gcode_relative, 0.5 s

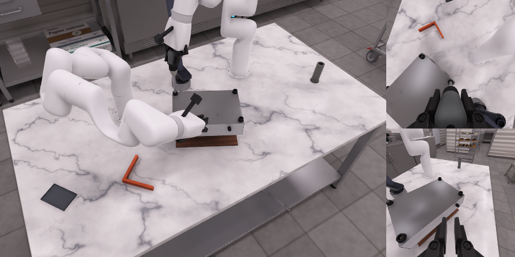R 501 -179 284, -30 81 -50, 94 34 1, 13. L 209 -138 352, 9 -33 -94, -97 -26 0, 36. Camera 1110 -552 1049, -58 33 -75, 49 87 0

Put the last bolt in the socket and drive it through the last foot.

T2 G91 G1 X-0.2 Y0.9 Z-1.8 A0.0 B0.0 C0.0 S0.0
